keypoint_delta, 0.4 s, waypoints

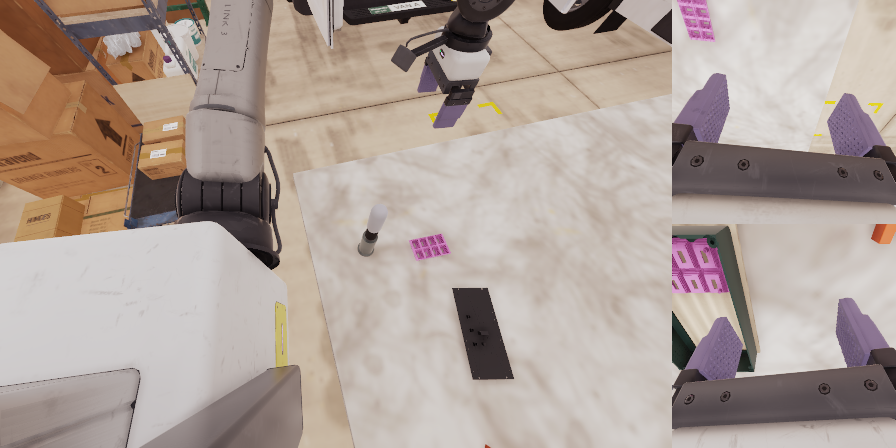R 409 514 -400, 0 100 1, 34 -1 94, 90. L 196 295 400, 0 100 -1, -12 1 99, 94. Base. Camera 1377, 0 91 42, 100 0 0

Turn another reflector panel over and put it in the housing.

R500500500499500500499500500 L500500500500500500500500500 B500500621
